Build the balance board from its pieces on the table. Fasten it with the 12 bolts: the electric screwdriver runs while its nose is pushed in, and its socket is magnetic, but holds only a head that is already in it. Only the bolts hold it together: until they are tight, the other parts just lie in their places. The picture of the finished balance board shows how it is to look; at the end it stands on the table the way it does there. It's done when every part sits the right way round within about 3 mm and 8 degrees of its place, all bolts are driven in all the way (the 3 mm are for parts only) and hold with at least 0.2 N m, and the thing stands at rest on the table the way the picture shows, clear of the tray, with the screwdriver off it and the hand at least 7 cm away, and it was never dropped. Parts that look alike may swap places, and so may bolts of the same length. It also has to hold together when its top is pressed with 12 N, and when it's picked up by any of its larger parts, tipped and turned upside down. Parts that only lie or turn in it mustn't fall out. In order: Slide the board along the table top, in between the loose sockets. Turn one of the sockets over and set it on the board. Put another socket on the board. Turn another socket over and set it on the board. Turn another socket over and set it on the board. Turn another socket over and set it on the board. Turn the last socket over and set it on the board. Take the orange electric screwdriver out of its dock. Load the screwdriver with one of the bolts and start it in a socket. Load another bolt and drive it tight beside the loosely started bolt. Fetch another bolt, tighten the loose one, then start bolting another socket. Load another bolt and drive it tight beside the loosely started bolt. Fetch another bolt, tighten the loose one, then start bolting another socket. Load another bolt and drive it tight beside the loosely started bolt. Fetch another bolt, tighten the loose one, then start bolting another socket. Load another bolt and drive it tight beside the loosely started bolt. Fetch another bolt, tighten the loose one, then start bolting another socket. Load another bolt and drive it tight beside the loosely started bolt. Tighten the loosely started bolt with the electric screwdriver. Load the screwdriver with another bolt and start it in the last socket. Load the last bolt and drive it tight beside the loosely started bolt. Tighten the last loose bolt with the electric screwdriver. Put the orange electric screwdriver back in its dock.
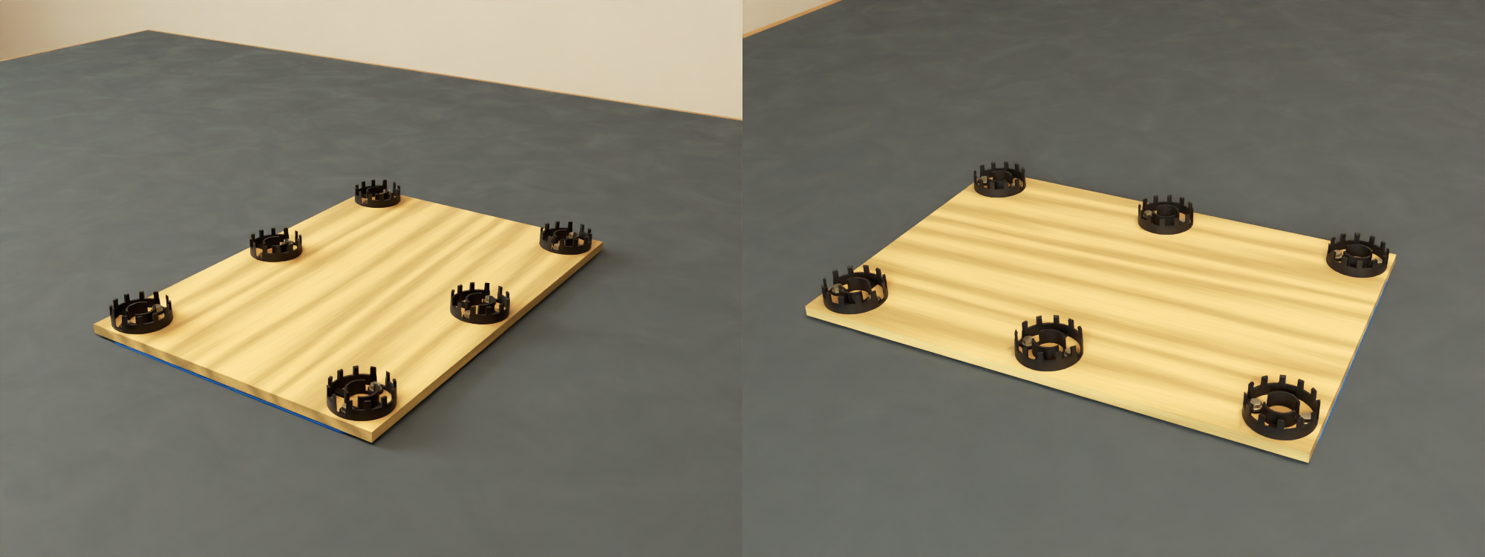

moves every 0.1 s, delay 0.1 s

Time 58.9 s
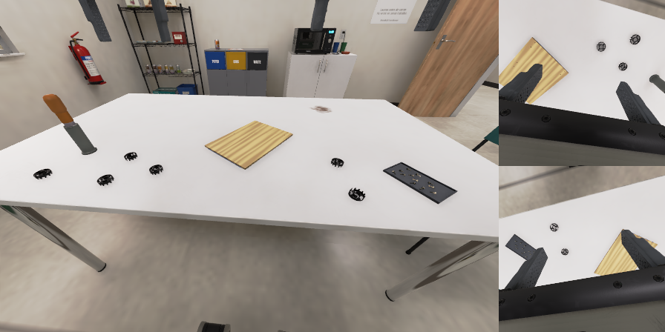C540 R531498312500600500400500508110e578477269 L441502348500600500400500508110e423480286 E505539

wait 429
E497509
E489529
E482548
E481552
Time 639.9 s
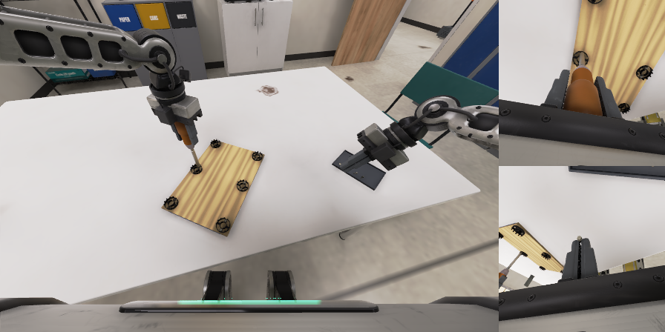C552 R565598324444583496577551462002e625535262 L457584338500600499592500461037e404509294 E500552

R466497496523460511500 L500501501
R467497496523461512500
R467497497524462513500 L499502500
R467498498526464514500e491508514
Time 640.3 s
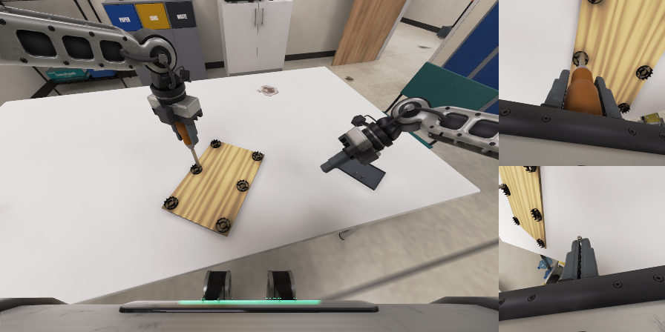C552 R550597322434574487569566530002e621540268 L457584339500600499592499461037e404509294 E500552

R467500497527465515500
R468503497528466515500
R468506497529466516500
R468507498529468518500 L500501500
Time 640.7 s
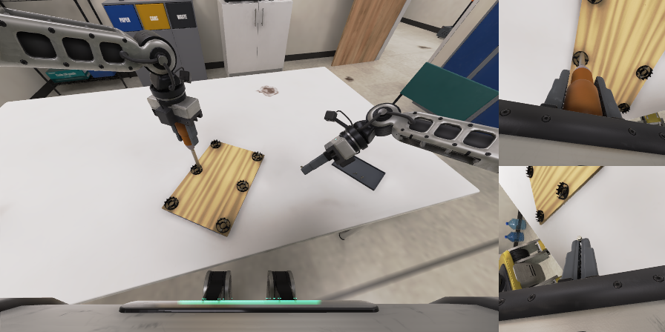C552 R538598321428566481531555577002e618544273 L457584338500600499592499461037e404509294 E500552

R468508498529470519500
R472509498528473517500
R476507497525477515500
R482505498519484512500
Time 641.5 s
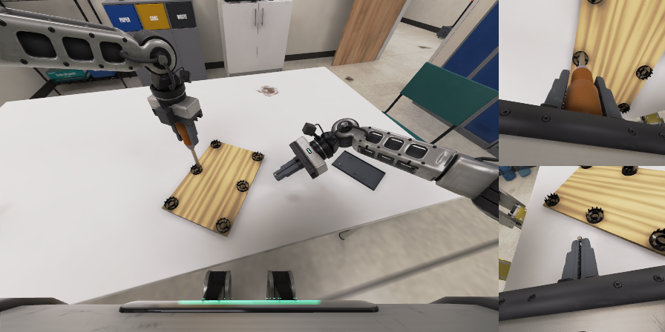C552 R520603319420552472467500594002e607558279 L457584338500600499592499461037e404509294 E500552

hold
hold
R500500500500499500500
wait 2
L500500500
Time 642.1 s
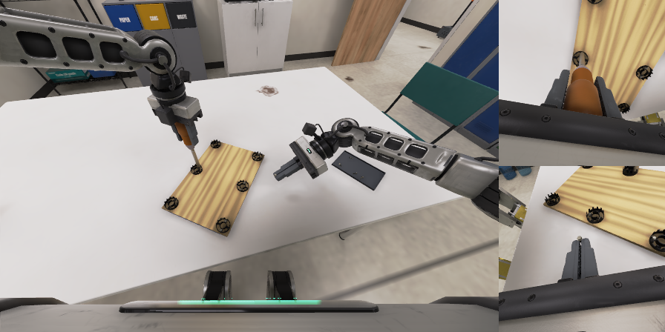C552 R520603319420552471466500594002e607559280 L457584338500600499592499461037e404509294 E500552

L500499500
L500498500
hold
R500500500
hold
L500500501
hold
L500500499
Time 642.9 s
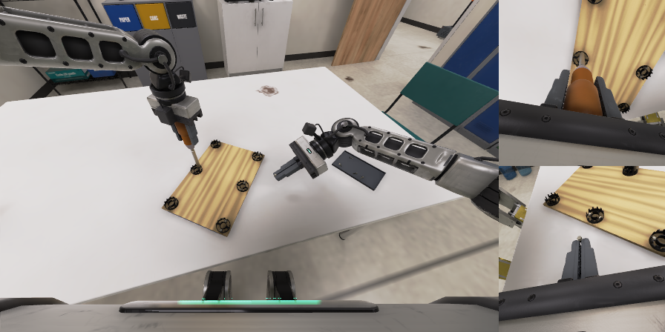C552 R520603319420552471466500594002e607558279 L457584339500600499592499461037e404509294 E500552

L500499498
hold
L501499500
L501499501
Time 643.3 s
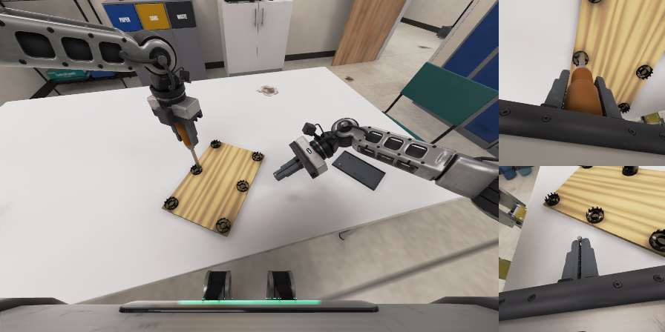C552 R520603319420552471466500594002e607559279 L457584338500600499592500460037e404509294 E500552

L500500502
L499500501
L499500499
hold
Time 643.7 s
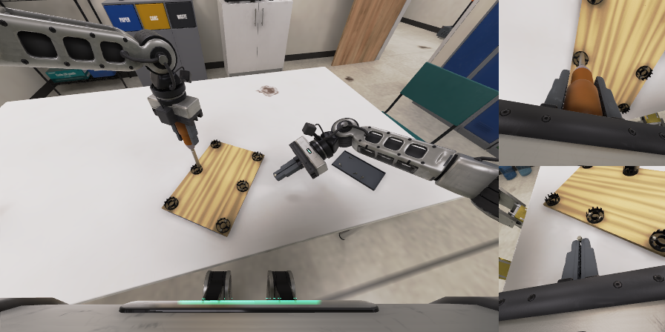C552 R520603319420552471466500594002e607559280 L457584339500600499592499461037e404509294 E500552

L500501499
hold
L500501500500500500500
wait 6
L500499500
L500498500
hold
R500500500
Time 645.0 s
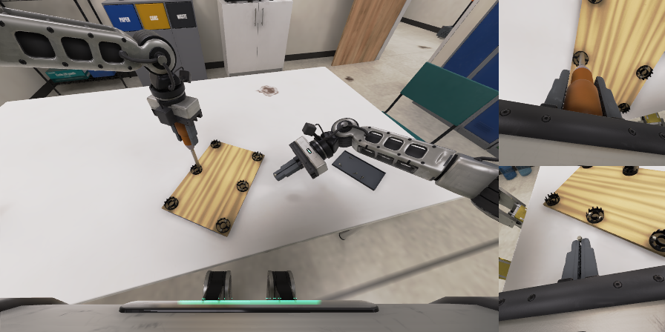C552 R520603319420552471466500594002e607559279 L457584338500600499592499461037e404509294 E500552

hold
L501499500
hold
L500500501
L499500500
L499500499
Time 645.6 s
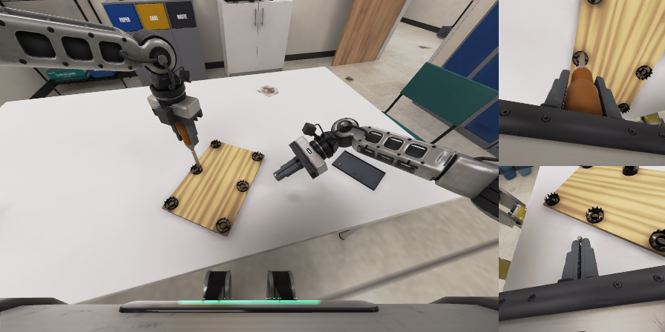C552 R520603319420552471466500594002e607559279 L457584339500600499592499461037e404509294 E500552

L500500499
L501500500
hold
L500501501
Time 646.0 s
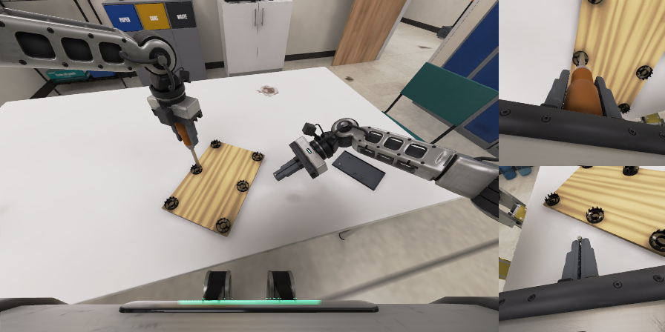C552 R520603319420552471466500594002e607559280 L457584338500600499592500461037e404509294 E500552

L499501501
L499501500
hold
hold
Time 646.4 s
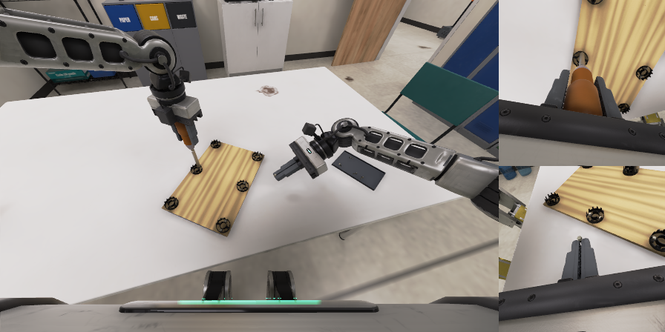C552 R520603320420552471466500594002e607559280 L457584339500600499592499461037e404510294 E500552

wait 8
L500502500
L500504500
L500505500
L500505500
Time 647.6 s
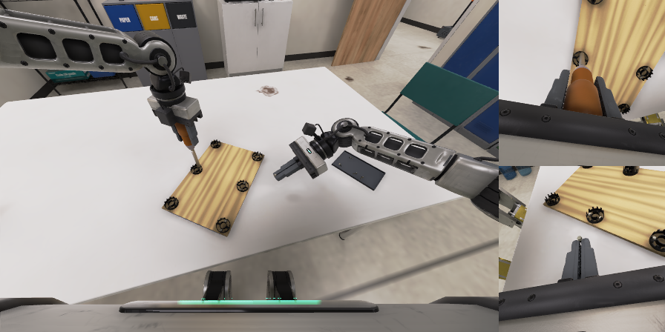C552 R520603320420552471466500594002e607559280 L457585339500600499592499461037e404510294 E500552

L500505500
hold
L501505499
hold
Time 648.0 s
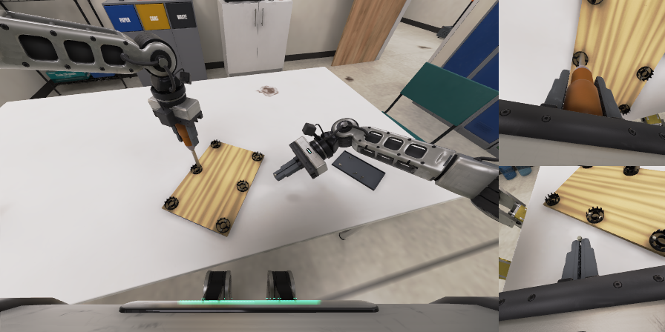C552 R520603320420552471466500594002e607559280 L457585339500600499592499461037e404510294 E500552

hold
hold
L500503500
L501500500
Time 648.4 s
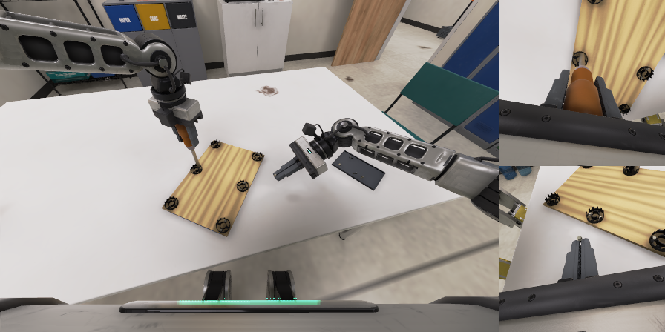C552 R520603320420552471466500594002e607559280 L457585339500600499592500461037e404510294 E500552

L501500500
L501501499
L500487499e500492496
Re502498501 L499461498
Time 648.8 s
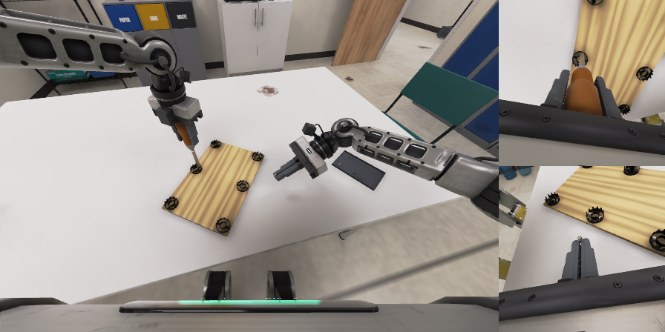C552 R520603320420552471466500594002e607559280 L457583338500600499592500461037e404508293 E500552

L499453499
L500471500
L500491501
hold
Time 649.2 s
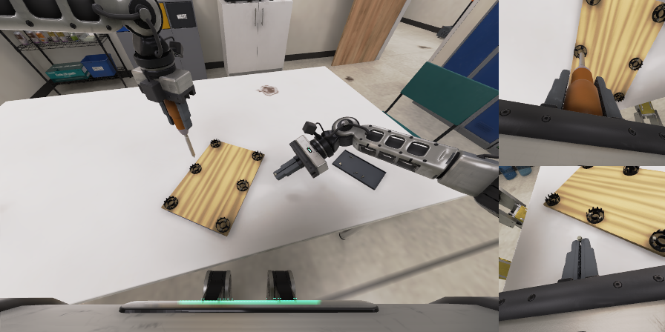C552 R520601318420552470464500593002e608557280 L457568336500600499593499462037e405502288 E500552

hold
hold
hold
hold
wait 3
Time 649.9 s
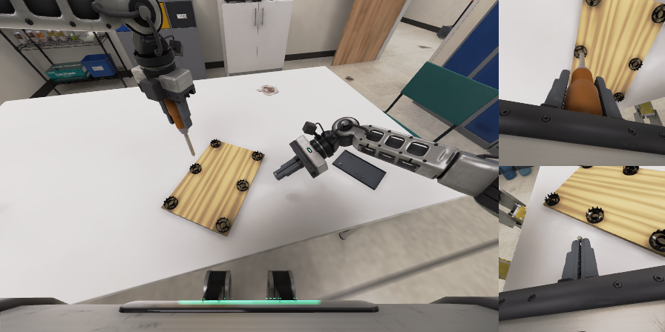C552 R520601318420552470464500593002e608557280 L457568336500600499593500462037e405502287 E500552

hold
hold
hold
hold
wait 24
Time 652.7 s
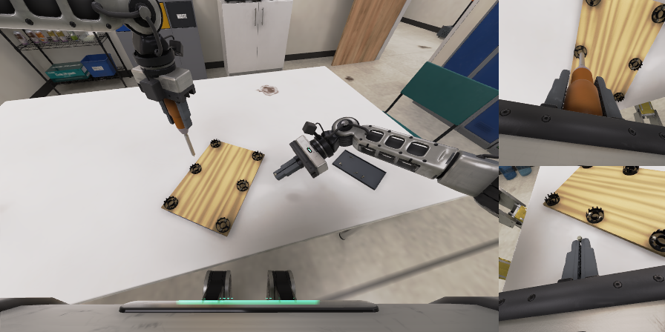C552 R520601318420552470464500593002e608557280 L457568336500600499593499462037e405502287 E500552

hold
hold
hold
hold
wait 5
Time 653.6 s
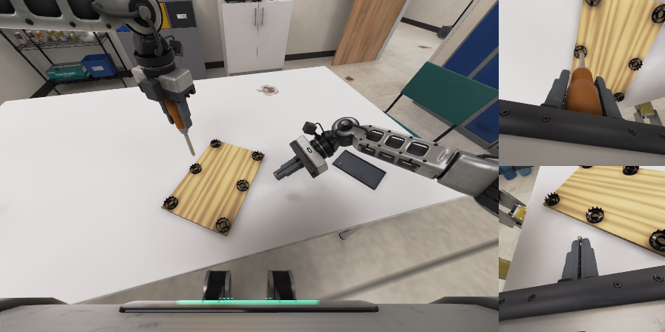C552 R520601318420552470464500593002e608557280 L457568336500600499593499462037e405502287 E500552

hold
hold
hold
hold
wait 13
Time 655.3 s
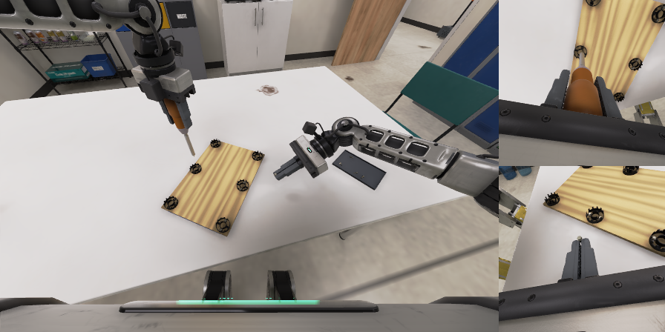C552 R520601318420552470464500593002e608557280 L457568336500600499593499462037e405502287 E500552

hold
hold
hold
hold
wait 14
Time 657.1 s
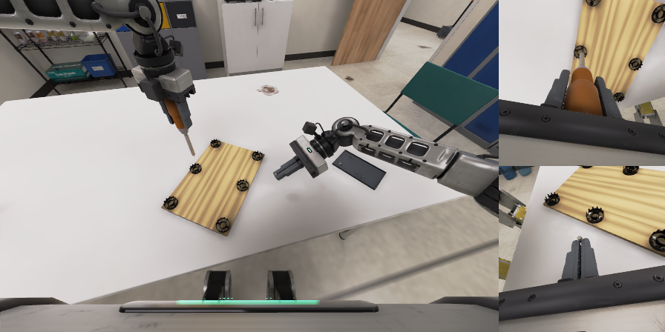C552 R520601318420552470464500593002e608557280 L457568336500600499593499462037e405502287 E500552

hold
hold
hold
hold
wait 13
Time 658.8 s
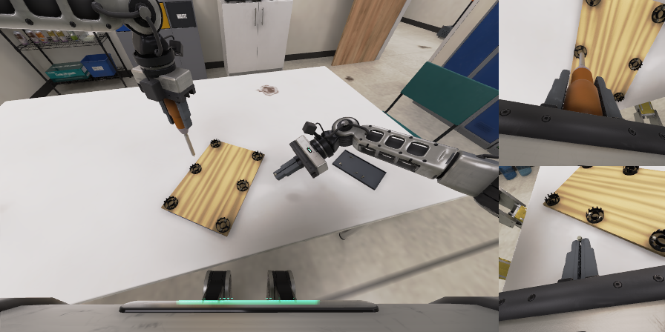C552 R520601318420552470464500593002e608557280 L457568336500600499593500462037e405502287 E500552

hold
hold
hold
hold
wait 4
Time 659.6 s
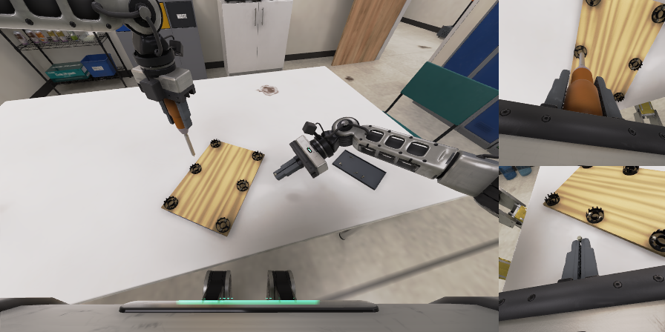C552 R520601318420552470464500593002e608557280 L457568336500600499593499462037e405502287 E500552

hold
hold
hold
hold
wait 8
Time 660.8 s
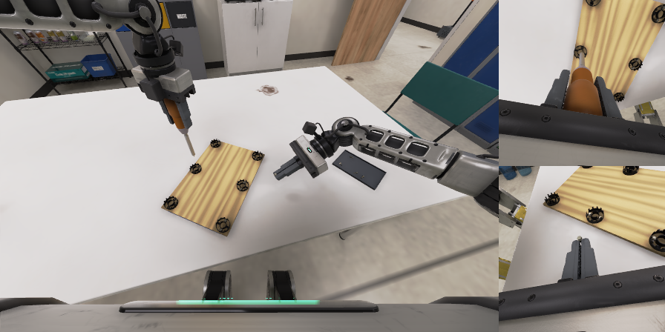C552 R520601318420552470464500593002e608557280 L457568336500600499593499462037e405502287 E500552

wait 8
L500500500
L500503500
L501507500
L500510500
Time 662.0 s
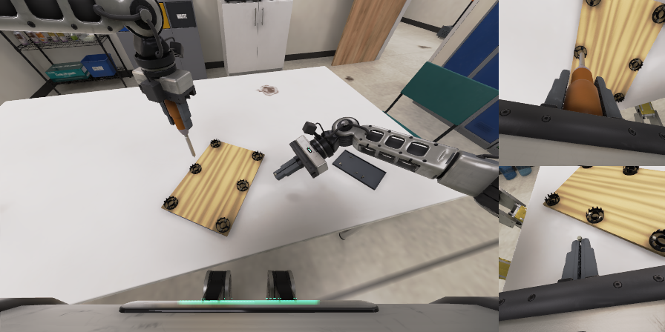C552 R520601318420552470464500593002e608557280 L457570336500600499593499462037e405503288 E500552

L500513499
L500515499
L500514499
L500508499
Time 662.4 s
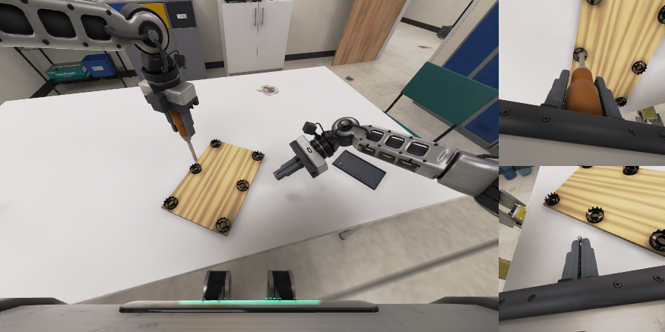C552 R520601318420552470464500593002e608557280 L457576336500600499593500462037e405505289 E500552

L501503499
L501501500
hold
hold
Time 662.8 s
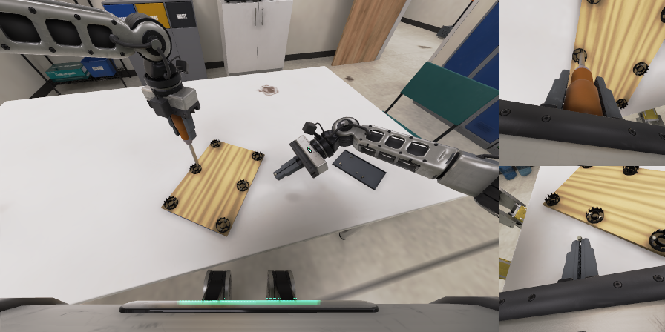C552 R520601318420552470464500593002e608557280 L457578335500600499593499462037e405506289 E500552

L500499500
hold
hold
hold
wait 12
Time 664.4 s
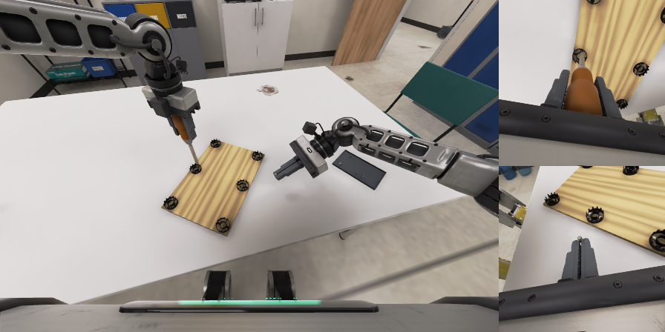C552 R520601318420552470464500593002e608557280 L457578335500600499593499462037e405506289 E500552

hold
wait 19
L500500500
L500502500
L500503500
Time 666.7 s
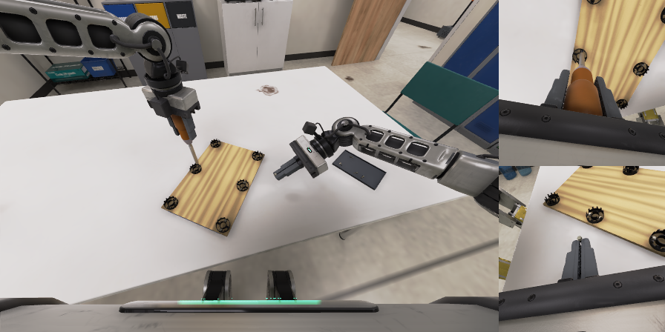C552 R520601318420552470464500593002e608557280 L457578335500600499593499462037e405506289 E500552

L500504500
L500504500
L500504500
L500503500
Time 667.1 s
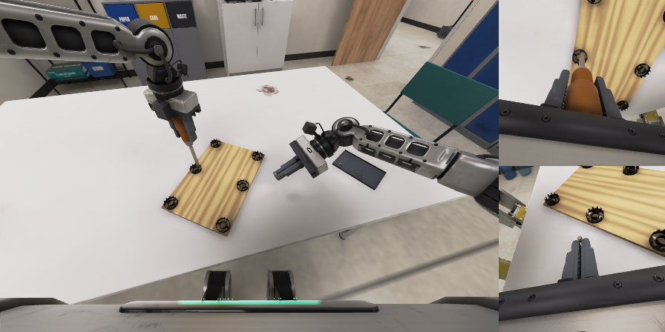C552 R520601318420552470464500593002e608557280 L457580336500600499593500462037e405507290 E500552

hold
L500500500
L500500500
L500500500
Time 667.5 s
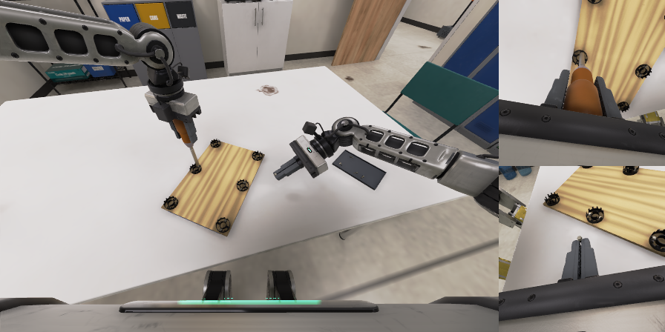C552 R520601318420552470464500593002e608557280 L457581336500600499593500462037e405507290 E500552

L500500500
hold
L500500500
hold
L501500500
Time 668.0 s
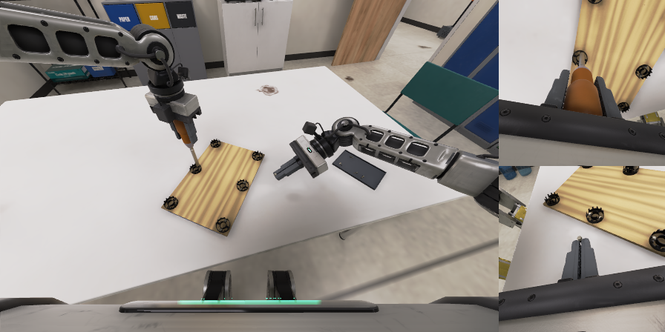C552 R520601318420552470464500593002e608557280 L457582336500600499593499462037e405508290 E500552

hold
L500500500
hold
hold
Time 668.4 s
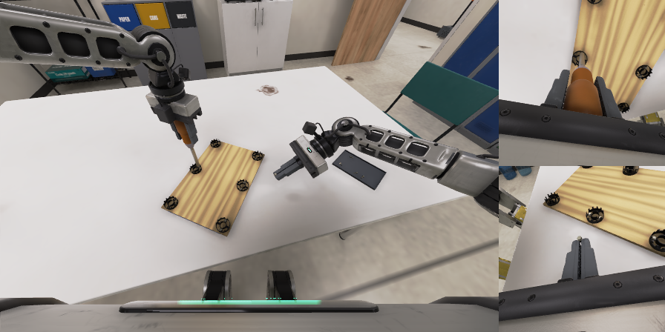C552 R520601318420552470464500593002e608557280 L457582336500600499593499462037e405508290 E500552

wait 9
L500499501
hold
L501499501
L501499501
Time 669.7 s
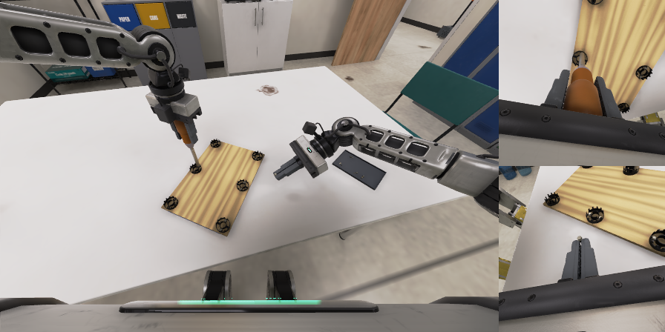C552 R520601318420552470464500593002e608557280 L457582336500600499593499462037e405508290 E500552

L501499501
hold
L501500500
hold
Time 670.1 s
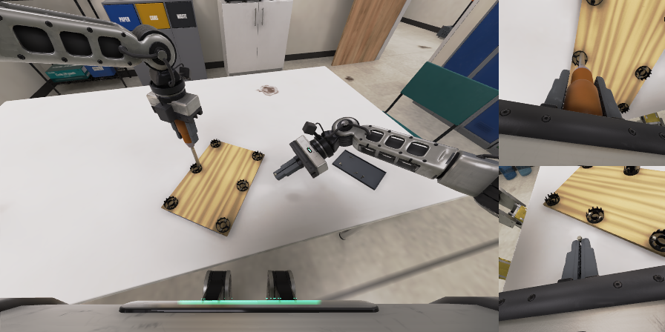C552 R520601318420552470464500593002e608557280 L457582336500600499593500462037e406508290 E500552

L500501501
hold
hold
hold
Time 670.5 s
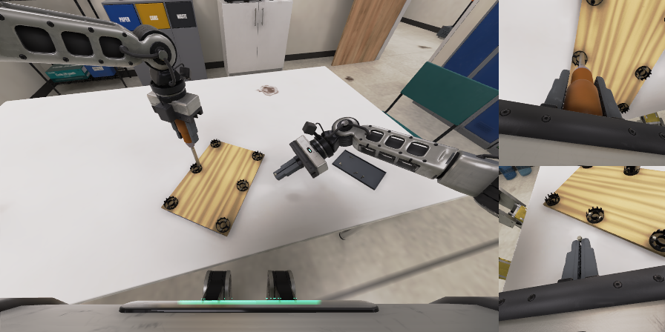C552 R520601318420552470464500593002e608557280 L457582337500600499593500462037e406508291 E500552

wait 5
L500501500
L500500500
L500498500
hold
hold
L500499500
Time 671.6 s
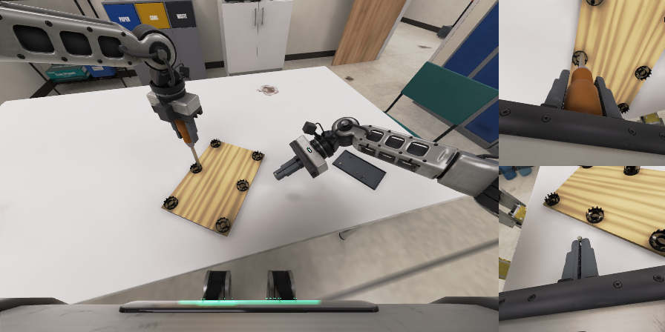C552 R520601318420552470464500593002e608557280 L457582336500600499593499462037e406508290 E500552

L500500500
hold
L499500500
hold
L500500499
L501500499
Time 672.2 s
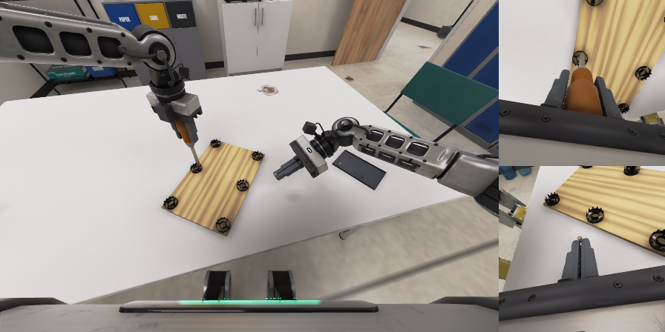C552 R520601318420552470464500593002e608557280 L457582336500600499593499462037e405508290 E500552

hold
L501500500
L501500501
L500500501
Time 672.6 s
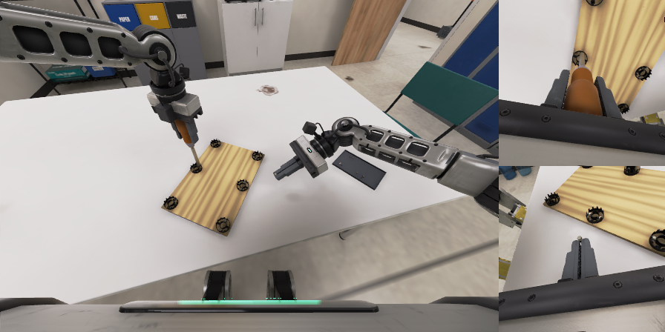C552 R520601318420552470464500593002e608557280 L457582336500600499593500462037e406508290 E500552

L499501501
L498501501
L498501500
hold
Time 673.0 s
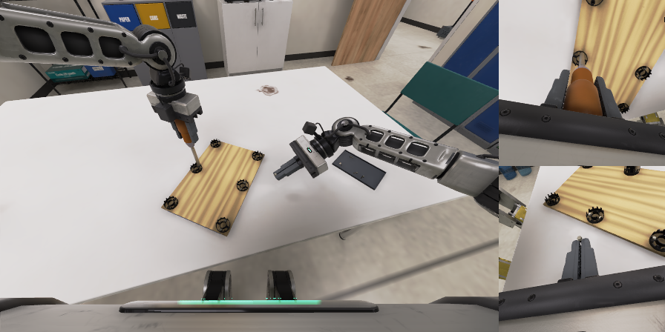C552 R520601318420552470464500593002e608557280 L457582337500600499593499462037e406508291 E500552

L500501500
L501501500
hold
hold
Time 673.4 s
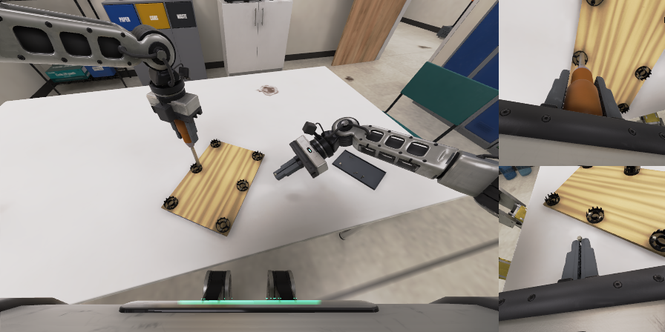C552 R520601318420552470464500593002e608557280 L457582337500600499593499462037e405508290 E500552

hold
hold
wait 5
L500499500
L500498500
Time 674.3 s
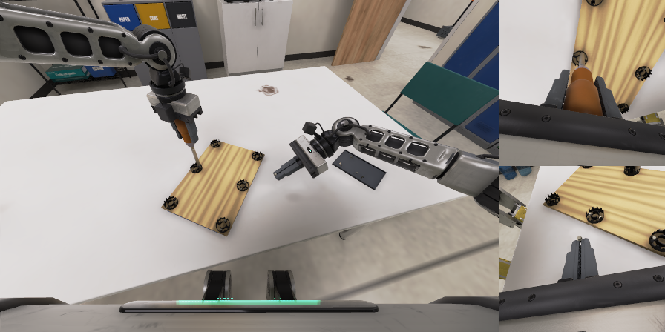C552 R520601318420552470464500593002e608557280 L457582337500600499593499462037e405508291 E500552

hold
hold
L501499500
hold
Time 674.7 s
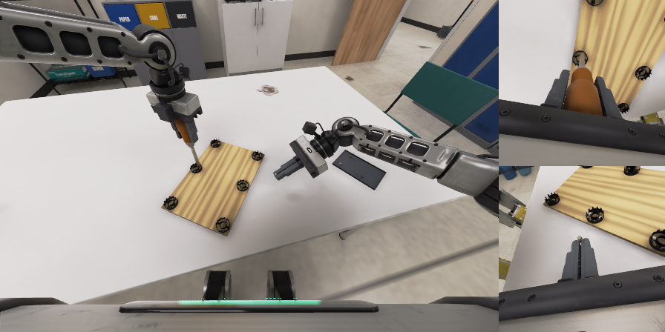C552 R520601318420552470464500593002e608557280 L457582336500600499593499462037e405508290 E500552

L500500499
L500500499
hold
L501500500
